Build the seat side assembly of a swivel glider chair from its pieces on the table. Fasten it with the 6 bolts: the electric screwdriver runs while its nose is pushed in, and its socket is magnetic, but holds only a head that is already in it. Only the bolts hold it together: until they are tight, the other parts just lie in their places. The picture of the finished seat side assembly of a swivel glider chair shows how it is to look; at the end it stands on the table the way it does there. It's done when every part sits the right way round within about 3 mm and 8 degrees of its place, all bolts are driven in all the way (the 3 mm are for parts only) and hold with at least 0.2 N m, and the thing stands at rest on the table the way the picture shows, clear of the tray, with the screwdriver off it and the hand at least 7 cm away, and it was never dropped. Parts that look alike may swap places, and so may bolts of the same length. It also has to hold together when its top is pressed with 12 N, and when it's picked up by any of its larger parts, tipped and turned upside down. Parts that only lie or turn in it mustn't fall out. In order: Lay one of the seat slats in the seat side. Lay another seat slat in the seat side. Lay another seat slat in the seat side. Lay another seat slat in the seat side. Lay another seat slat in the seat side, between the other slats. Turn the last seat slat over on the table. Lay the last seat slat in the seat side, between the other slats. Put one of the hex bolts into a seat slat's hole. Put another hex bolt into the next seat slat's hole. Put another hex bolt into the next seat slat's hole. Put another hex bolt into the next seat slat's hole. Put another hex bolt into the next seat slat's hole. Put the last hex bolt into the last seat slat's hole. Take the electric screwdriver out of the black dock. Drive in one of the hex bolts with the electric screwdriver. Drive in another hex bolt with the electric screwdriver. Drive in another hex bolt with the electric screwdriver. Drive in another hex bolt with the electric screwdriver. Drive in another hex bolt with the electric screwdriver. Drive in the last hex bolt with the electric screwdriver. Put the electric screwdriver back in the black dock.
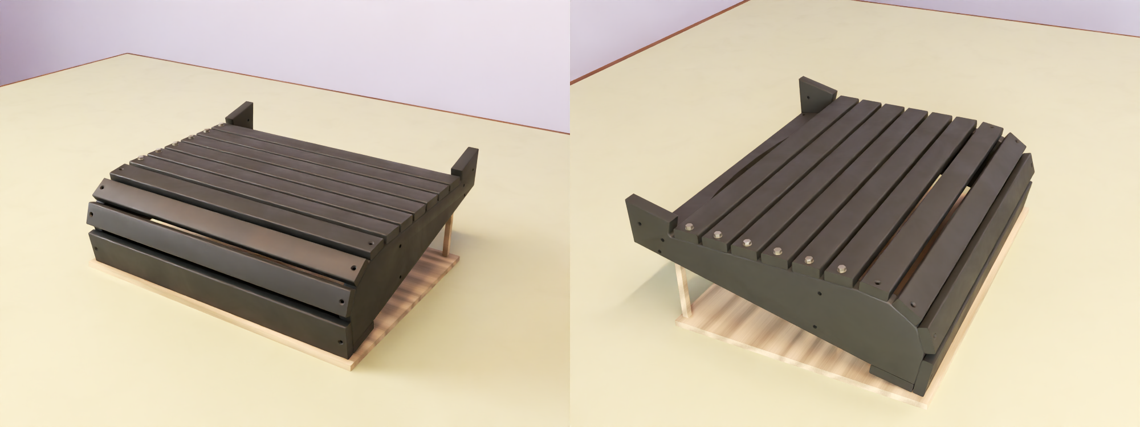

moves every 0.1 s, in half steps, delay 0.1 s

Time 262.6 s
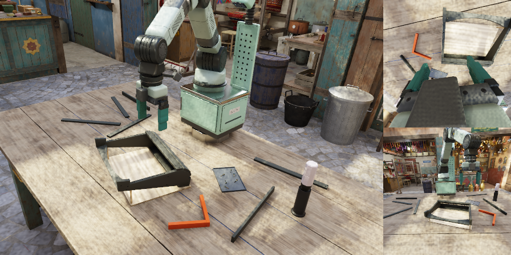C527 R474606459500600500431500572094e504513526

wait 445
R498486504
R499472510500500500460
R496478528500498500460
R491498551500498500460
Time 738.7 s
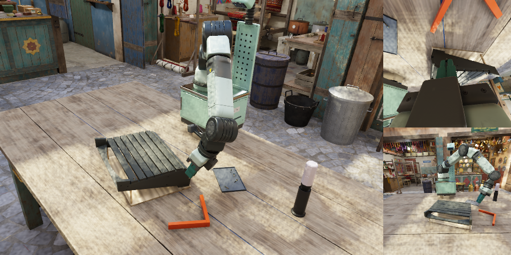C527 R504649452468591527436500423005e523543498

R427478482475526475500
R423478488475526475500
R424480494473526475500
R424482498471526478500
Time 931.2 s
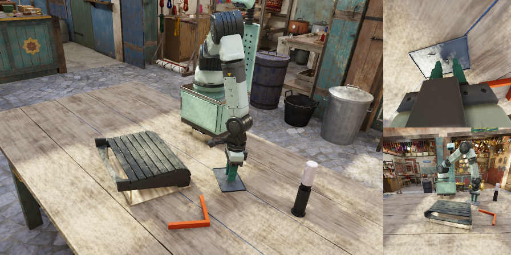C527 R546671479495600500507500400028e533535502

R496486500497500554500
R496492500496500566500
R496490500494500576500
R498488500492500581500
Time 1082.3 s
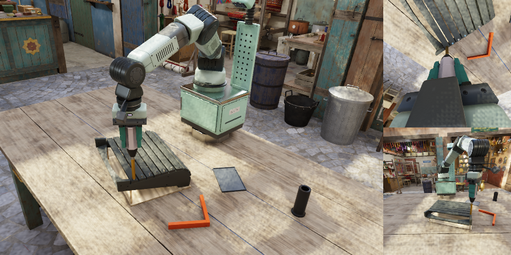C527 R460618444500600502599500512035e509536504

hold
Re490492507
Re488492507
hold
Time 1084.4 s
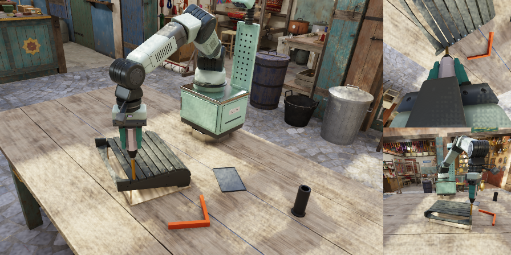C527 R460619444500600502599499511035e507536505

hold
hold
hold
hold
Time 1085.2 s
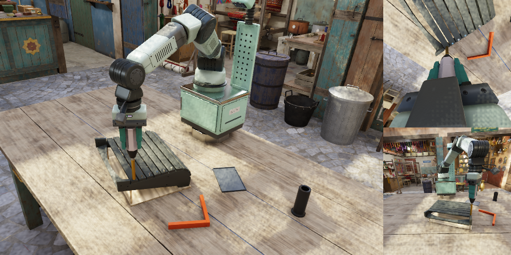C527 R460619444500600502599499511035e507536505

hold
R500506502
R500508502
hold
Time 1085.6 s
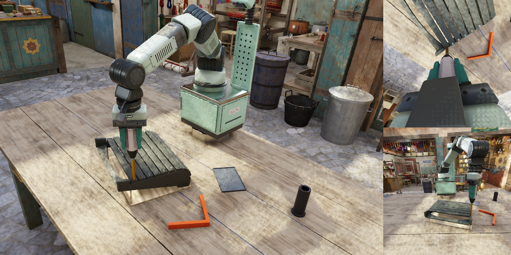C527 R460620444500600502599499511035e507536505

hold
hold
hold
R500508502
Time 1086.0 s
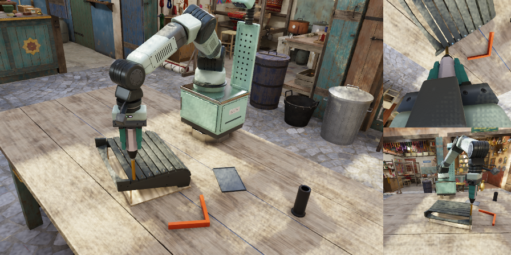C527 R460620444500600502599499511035e507536505

hold
hold
hold
hold
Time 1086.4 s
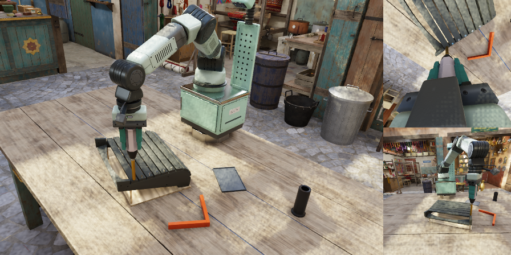C527 R460620444500600502599499511035e507536505

hold
hold
R500508502
hold
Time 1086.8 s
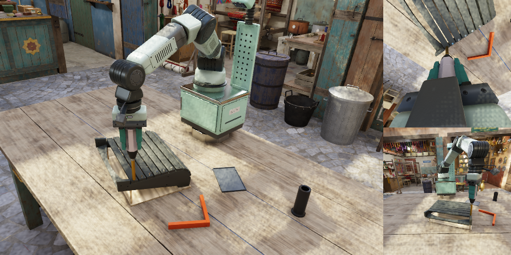C527 R460620444500600502599499511035e507536505

hold
hold
hold
hold
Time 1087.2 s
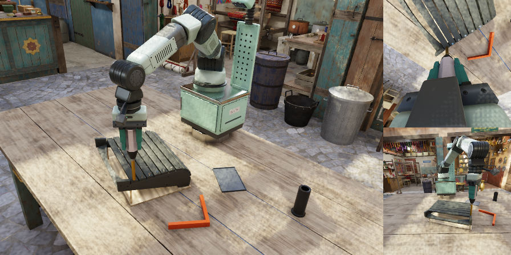C527 R460620444500600502599499511035e507536505

R500508502
hold
hold
hold
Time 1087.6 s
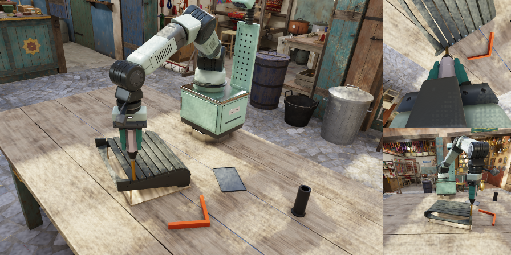C527 R460620444500600502599499511035e507536505

hold
R500508500
hold
hold
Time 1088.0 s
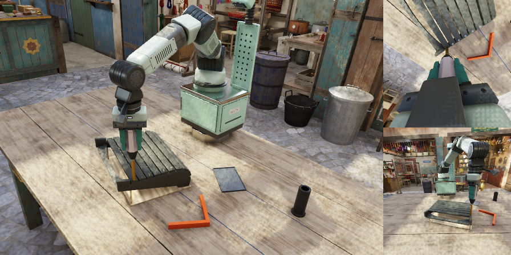C527 R460621444500600503599499512035e507536505

R500506502
hold
R500508502
hold
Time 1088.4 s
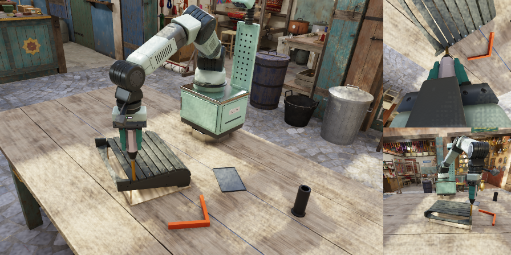C527 R460621444500600502599499511035e507536505

hold
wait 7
Re490498505
hold
hold
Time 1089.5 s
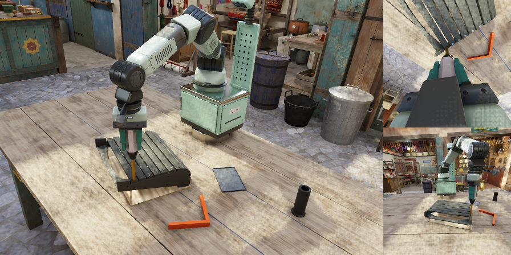C527 R460621444500600502599500511035e506536505

hold
hold
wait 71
R500502500
R502492500
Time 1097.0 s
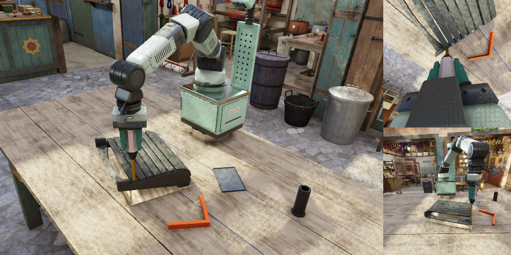C527 R460621444500600502599499511035e505535505

R504486500500496502500
R508482502500490502500
R512476505502480500500
R519482509500470498500
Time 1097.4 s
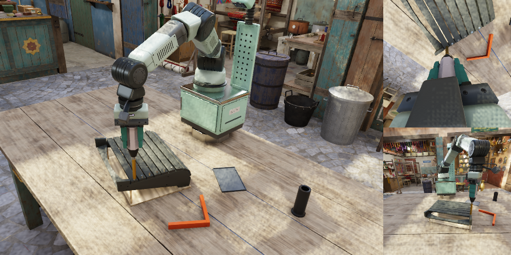C527 R461618445499600503599501517035e506534506

R521490509500468498500
R519494509500468500500
R514498507500472500500
R514498505500478500500
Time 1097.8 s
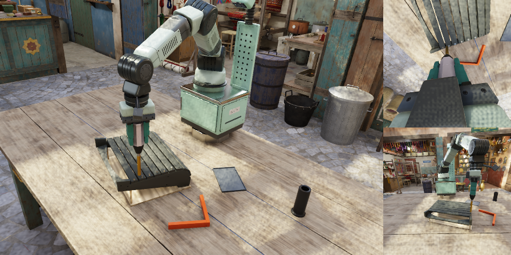C527 R465616447499600502592500540035e508530509

R508500506500486500500
R504498502500494500500
R502498500500498500500
hold
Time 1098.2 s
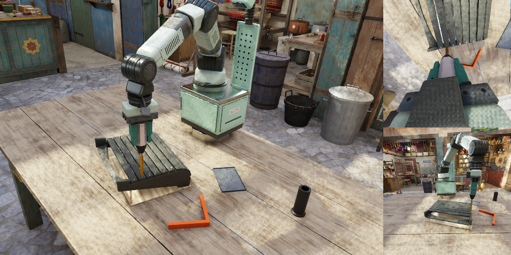C527 R467617447499600503588500548035e509528510

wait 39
R498500502
R498504502
R500506500
R500506500
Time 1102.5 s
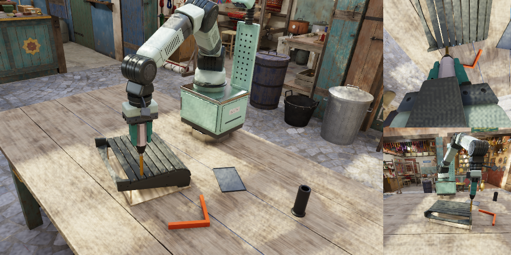C527 R466617448499600502588500548035e509528510

R500504500
R498504502
R496502502
R496502498
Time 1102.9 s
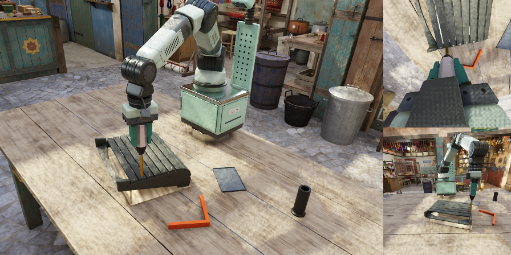C527 R466618448499600503588500548035e509528509

R498502496
R502502496
R504502498
R506500502
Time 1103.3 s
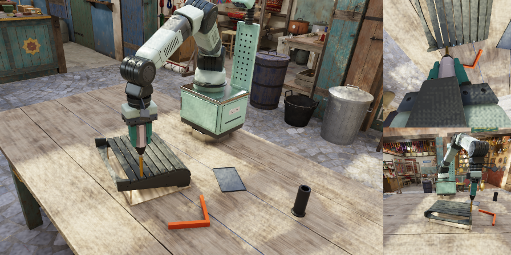C527 R466618447499600503588500548035e508529509

R504500504
R500500506
R496500504
R494500500
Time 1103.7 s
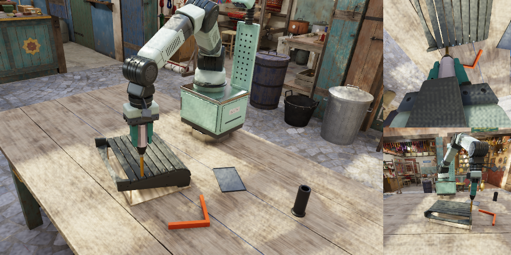C527 R467618448498600502588501548035e509528510

R494500496
R498500494
R502500494
R504500498
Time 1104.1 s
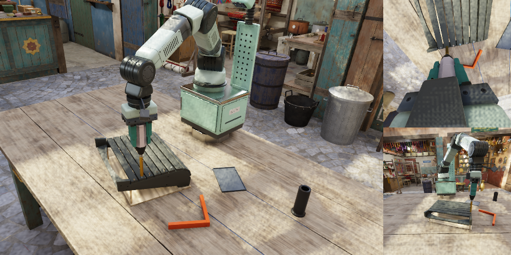C527 R466618447500600503588499548035e508529509

R504500500
R504500504
R500500504
R496500504
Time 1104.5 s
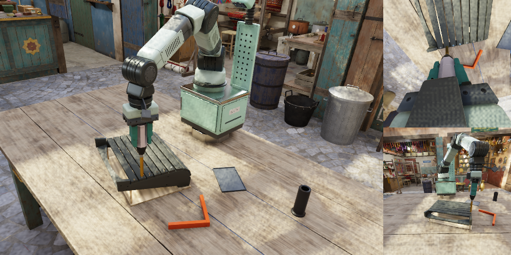C527 R467618447498600503588500548035e509528509

R494500500
R496500496
hold
R500498498
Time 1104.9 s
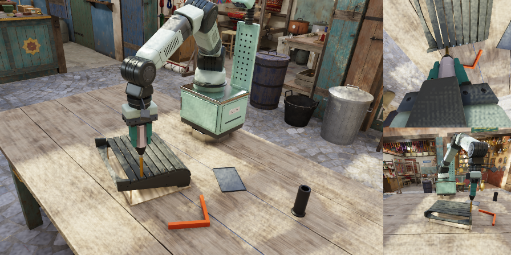C527 R466618448499600502588500548035e508528509

R502500500
R502502500
hold
hold
